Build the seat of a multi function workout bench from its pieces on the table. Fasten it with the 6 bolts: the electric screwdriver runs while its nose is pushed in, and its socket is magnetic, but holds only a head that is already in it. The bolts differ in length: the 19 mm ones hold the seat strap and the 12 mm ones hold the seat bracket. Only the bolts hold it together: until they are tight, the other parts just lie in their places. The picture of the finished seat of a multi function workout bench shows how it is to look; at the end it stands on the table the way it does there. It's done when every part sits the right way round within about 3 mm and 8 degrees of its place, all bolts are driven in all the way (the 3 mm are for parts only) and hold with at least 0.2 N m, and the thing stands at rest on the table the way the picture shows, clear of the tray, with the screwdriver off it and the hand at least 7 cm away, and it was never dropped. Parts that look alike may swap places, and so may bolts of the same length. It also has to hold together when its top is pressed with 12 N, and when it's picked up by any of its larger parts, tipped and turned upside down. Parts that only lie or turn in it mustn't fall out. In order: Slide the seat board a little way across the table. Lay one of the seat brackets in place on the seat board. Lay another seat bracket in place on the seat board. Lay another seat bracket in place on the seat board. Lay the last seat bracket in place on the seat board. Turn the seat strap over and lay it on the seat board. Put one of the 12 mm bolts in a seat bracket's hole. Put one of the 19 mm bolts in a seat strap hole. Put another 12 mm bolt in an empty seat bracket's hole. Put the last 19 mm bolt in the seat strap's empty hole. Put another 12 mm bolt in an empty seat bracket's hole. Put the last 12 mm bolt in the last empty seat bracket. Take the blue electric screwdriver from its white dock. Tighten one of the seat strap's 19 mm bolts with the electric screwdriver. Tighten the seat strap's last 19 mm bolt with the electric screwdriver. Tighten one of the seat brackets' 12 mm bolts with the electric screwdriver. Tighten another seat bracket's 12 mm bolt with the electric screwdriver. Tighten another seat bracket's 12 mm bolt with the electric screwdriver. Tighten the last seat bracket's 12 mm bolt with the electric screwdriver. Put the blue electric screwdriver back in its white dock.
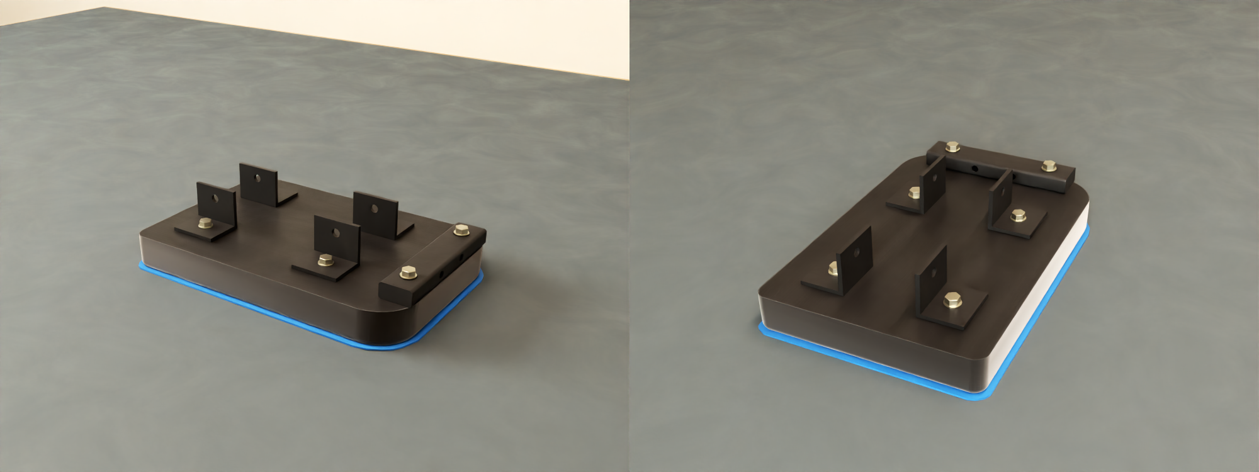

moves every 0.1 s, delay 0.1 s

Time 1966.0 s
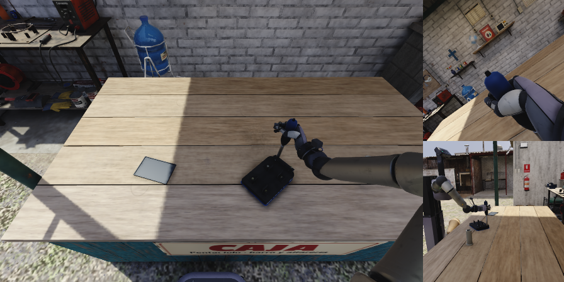C550 R555616366413504548548500588000t512540601i518539604m504539602r491535597e592559280 E500550

Ri497475483
hold
hold
hold
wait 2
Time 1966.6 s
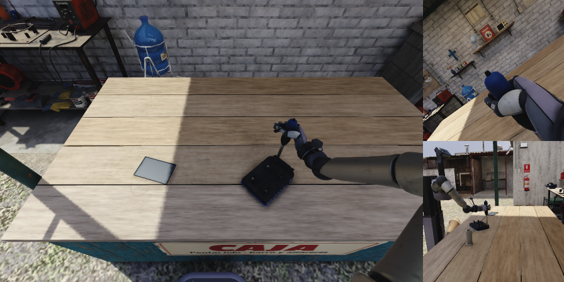C550 R555616366413504548548500588000t512540601i518540604m504539602r491535597e592559280 E500550

hold
hold
hold
hold
hold
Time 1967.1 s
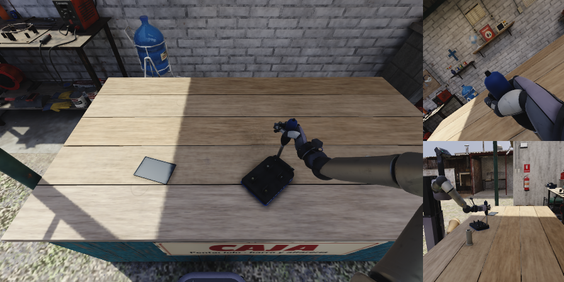C550 R555616366413504548548500588000t512540601i518540604m504539602r491535597e592559280 E500550

hold
hold
hold
hold
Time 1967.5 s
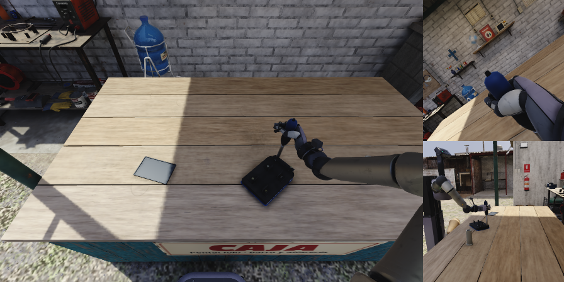C550 R555616366413504548548500588000t512540601i518540604m504539602r491535597e592559280 E500550

hold
hold
hold
hold
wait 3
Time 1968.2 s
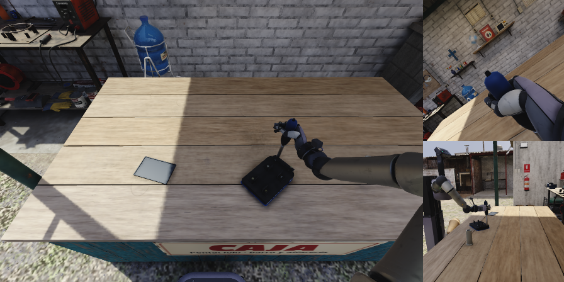C550 R555616366413504548548500588000t512540601i518540604m504539602r491535597e592559280 E500550

hold
hold
hold
Rr500501500
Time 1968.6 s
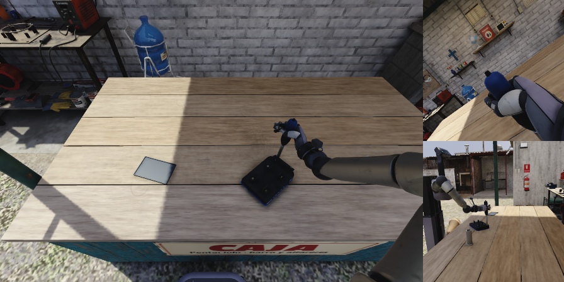C550 R555616366413504548548500588000t512540601i518540604m504539602r491535597e592559280 E500550

hold
R500499498500501502500
R499495498
R500491499
R501488500499500502500
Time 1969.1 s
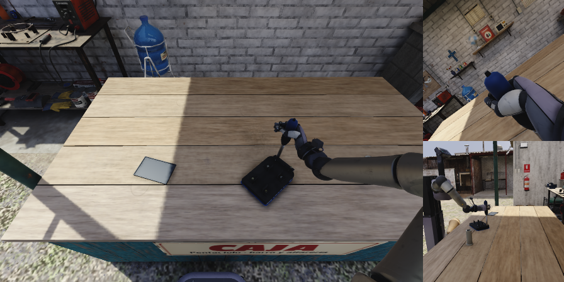C550 R556616365413503549549501587000t512540601i518540604m504539602r491536597e592559279 E500550

R501486500499500503500
R501487499499500503500i497474482r499504503
R499489498499500503500
R498492498
